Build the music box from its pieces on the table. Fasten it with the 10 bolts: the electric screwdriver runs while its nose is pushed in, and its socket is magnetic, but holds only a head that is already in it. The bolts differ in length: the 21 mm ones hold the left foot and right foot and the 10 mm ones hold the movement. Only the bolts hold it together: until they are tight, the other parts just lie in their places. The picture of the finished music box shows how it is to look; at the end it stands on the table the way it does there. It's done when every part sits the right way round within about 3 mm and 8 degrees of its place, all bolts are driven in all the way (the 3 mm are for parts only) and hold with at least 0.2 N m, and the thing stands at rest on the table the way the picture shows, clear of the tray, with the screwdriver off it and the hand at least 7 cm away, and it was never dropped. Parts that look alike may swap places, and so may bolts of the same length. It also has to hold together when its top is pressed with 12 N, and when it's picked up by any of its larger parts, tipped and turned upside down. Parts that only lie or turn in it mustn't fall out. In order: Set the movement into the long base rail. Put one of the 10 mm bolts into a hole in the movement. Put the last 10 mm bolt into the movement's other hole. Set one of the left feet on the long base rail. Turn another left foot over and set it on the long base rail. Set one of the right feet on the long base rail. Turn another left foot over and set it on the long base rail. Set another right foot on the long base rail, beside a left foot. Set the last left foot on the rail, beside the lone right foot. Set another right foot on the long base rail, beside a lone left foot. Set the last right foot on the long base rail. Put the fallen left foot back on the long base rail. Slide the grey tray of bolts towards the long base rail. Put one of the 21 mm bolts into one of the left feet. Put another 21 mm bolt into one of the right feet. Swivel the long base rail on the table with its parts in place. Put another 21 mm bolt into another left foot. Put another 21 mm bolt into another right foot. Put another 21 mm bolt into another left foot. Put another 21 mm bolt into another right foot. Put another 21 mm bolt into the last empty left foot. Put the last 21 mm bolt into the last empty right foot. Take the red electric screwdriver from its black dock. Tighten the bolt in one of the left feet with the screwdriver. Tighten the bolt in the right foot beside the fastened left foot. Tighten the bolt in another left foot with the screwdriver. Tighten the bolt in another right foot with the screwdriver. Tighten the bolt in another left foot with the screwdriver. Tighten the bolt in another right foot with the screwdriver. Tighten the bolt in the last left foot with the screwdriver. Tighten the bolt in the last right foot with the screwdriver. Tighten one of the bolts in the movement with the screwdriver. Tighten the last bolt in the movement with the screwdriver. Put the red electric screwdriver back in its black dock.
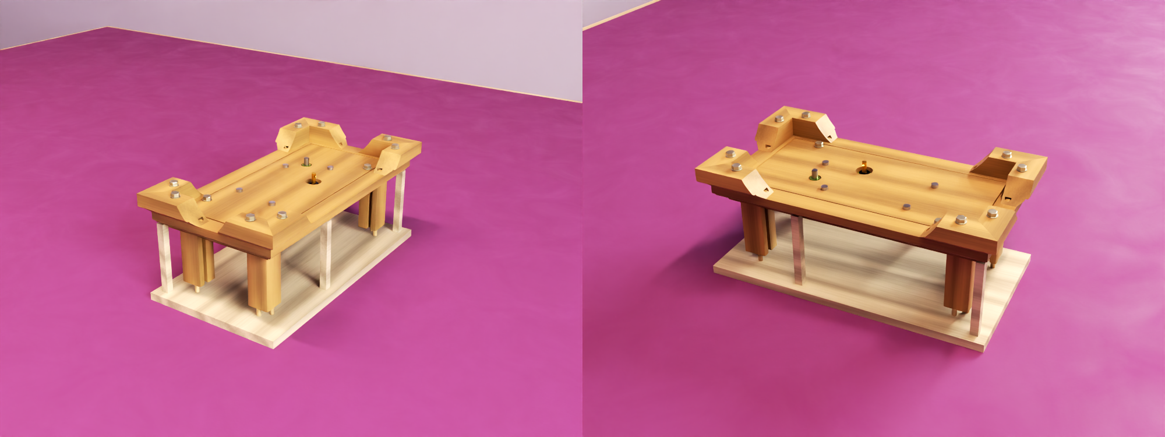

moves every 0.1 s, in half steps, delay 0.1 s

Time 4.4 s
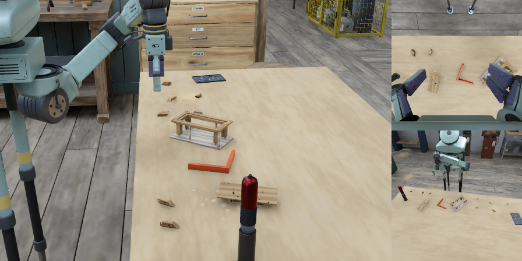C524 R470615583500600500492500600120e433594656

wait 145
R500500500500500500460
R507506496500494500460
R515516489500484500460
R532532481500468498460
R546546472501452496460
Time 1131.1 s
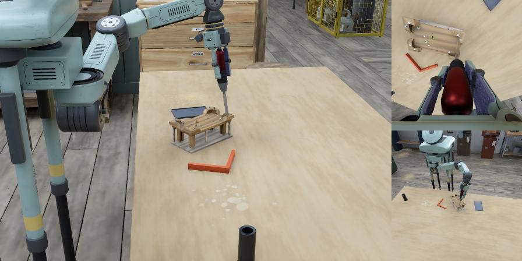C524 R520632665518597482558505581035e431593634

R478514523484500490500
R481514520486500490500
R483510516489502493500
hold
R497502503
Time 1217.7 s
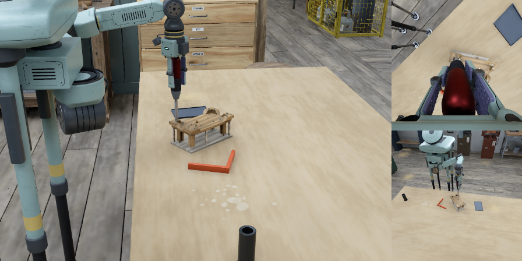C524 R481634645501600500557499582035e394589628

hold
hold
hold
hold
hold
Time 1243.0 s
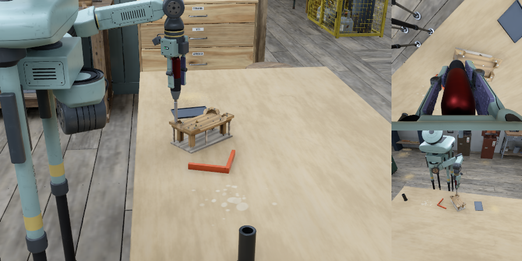C524 R481632640501600500558500581035e393588627

hold
hold
hold
hold
hold
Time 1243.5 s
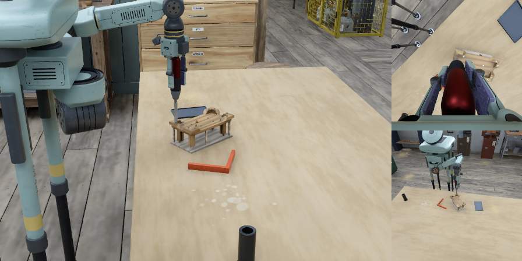C524 R481632640501600500558500581035e393588627

hold
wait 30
R500506500
R500510502
R500516502
R502520500
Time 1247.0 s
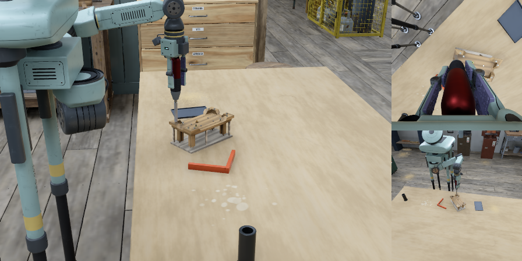C524 R481633640500600499558500581035e393589628

R502520500
R502520500
hold
R500520500
hold
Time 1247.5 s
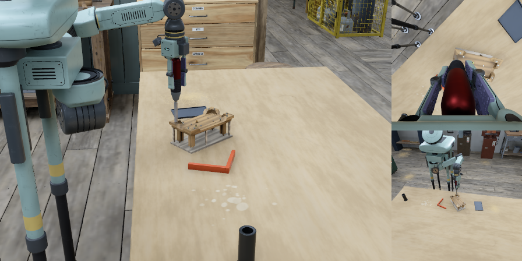C524 R481633640500600500558500581035e393588628

R500520500
hold
hold
hold
hold
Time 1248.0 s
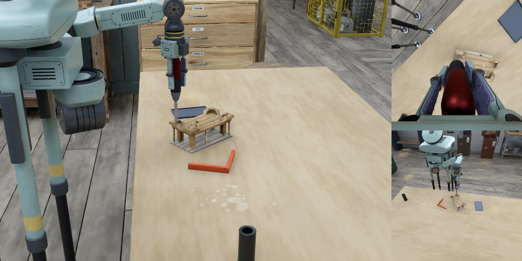C524 R481633640500600500558500581035e393588628

hold
hold
hold
R500520498
hold
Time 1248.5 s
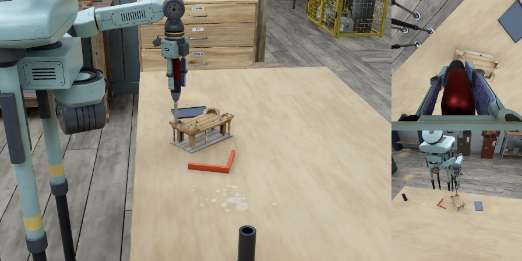C524 R481633640500600500558500581035e393588628

R500518500
hold
hold
R502520500
hold
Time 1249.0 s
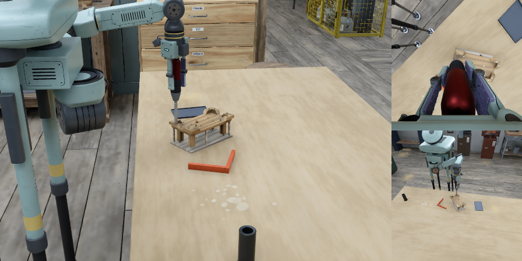C524 R481633640500600500558500581035e393589628

hold
R500520500
hold
hold
R500520500
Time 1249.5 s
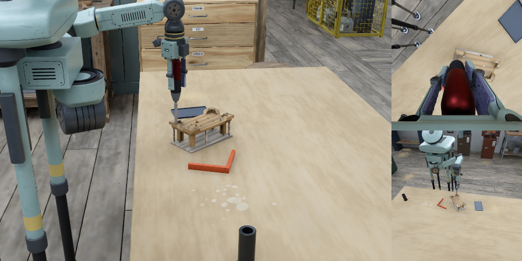C524 R481634640500600500558500581035e393589628

R500522500
hold
hold
R501520502
R501520502
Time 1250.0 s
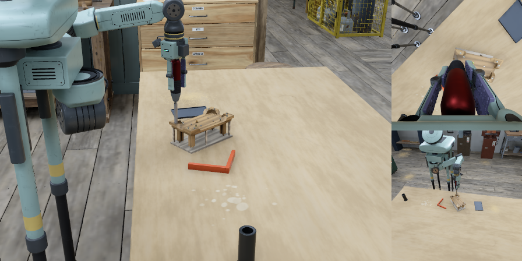C524 R481634639500600500557500582035e393589628

hold
hold
R500522500
hold
hold
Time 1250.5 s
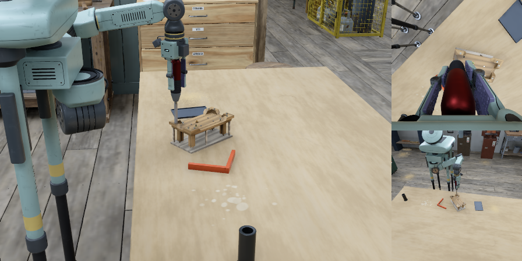C524 R481634640500600500558500581035e393589628

hold
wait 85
R502516500
R500508502
R500502506496500501500
R501498513491500502500
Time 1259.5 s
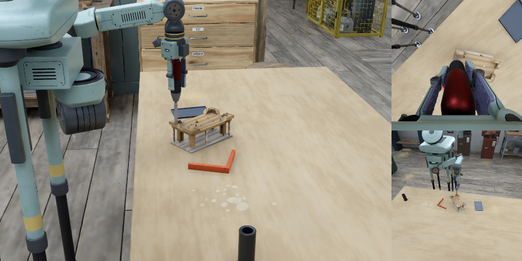C524 R481634640500600499558501581035e393589628

R503498519487500503500
R502502525483500504500
R503504528481500503500
R505506528480500505500
R507508529482500506500
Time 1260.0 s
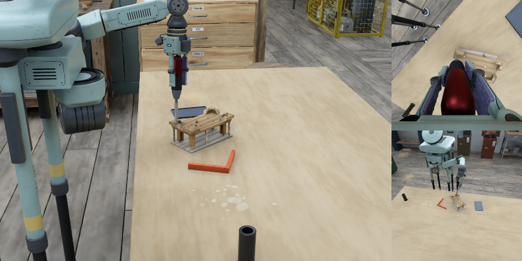C524 R482633646497598482558516580035e400592631

R507508529480500505500
R507510529481500503500e536512513
R506510526481500503500e537500507
R505510522483500504500e532496504
R504508517487500503500
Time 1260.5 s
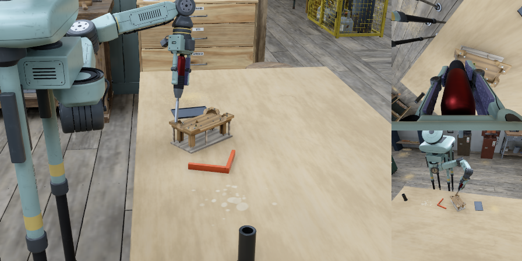C524 R484635653492593463557535575035e410594634

R503504511493500502500
R500500506
R499496504
R499494504
R501490504
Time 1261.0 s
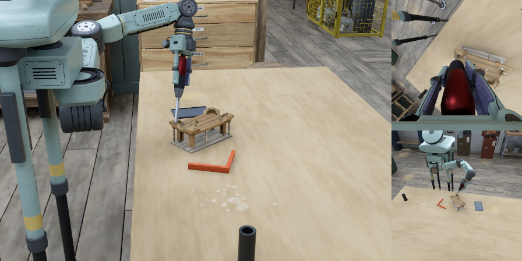C524 R484636655491591460556538574035e413595635

R502482507502500499500
R506472500509500496500
R508462484522500495500
R510464469533500494500
R509472465535500492500e459478483
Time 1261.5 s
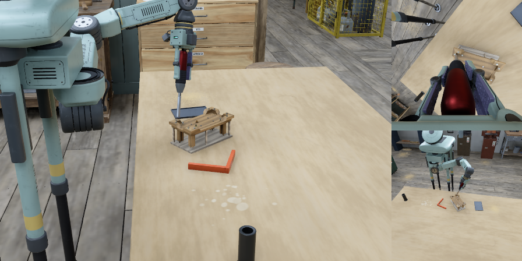C524 R486629653494596474557525578035e409588632

R506484467533500492500e459494490
R504492468533500492500e461498490
R502502474528500495500
R500518484515500498500e482510499
R500526494504500499500
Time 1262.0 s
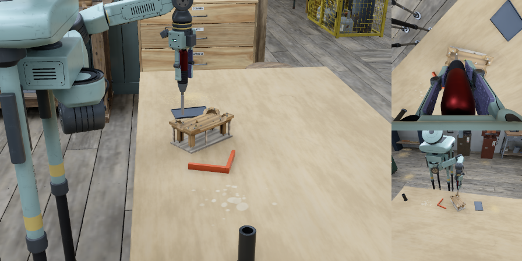C524 R487629645500600500558500581035e400587629

R498528500
R498518500
hold
R500500500
hold
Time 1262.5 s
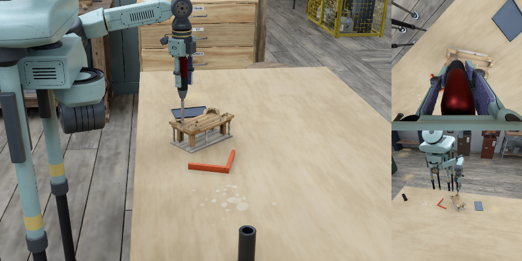C524 R487633645500600499558500581035e400590630

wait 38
R502500499
R504504499
R504504499
R500502500
R500502500
R498502500
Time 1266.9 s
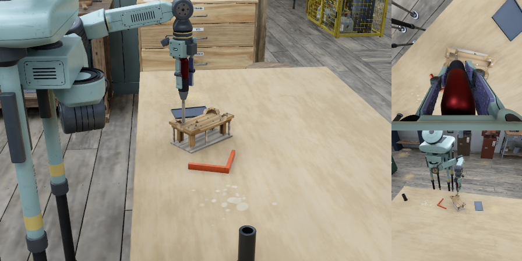C524 R487635645500600499558500581035e400590631

R500500500
hold
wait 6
R500502500
R500504500
R502506500
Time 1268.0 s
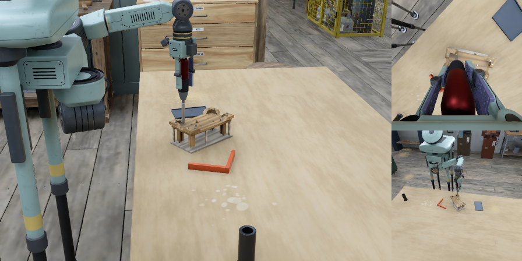C524 R487635645500600499558500581035e400590631

R502506500
R500506500
hold
hold
R502504499
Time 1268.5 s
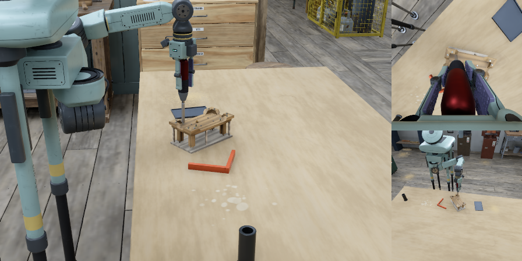C524 R487636645500600500558500581035e400591631

hold
R502504499
R500506500
hold
hold
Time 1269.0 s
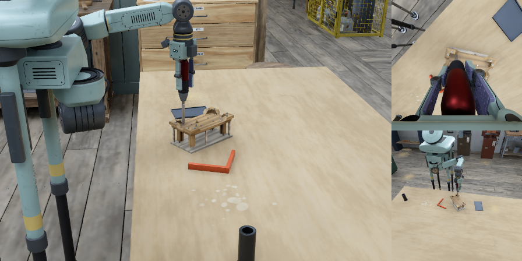C524 R487636645500600500558500581035e400591631

hold
hold
hold
hold
hold
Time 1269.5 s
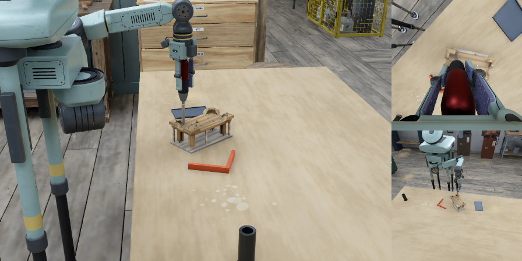C524 R487636645500600500558500581035e400591631

hold
R502504499
hold
Re495476488
R500504500
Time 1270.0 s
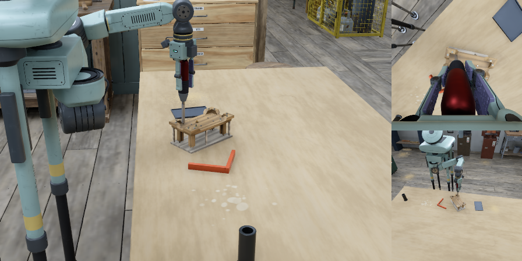C524 R487636645499600500558501581035e400589630

hold
hold
R502504499
hold
R502506499
